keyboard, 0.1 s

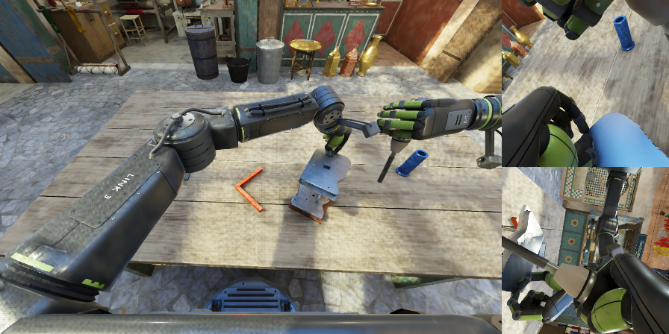R 315 268 354, -54 47 69, -82 -15 -54, 0, tips 16 42 123, 21 49 125, 4 45 122, -12 47 122, -27 51 109. L 258 404 392, 7 99 -9, -74 -1 -67, 0, tips 19 -37 106, 20 -53 107, 7 -44 65, -10 -43 58, -22 -41 53. Base. Head 0 50. Camera 558, 0 77 64, 100 0 0

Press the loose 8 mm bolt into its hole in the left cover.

L> middle 0 -1 -2
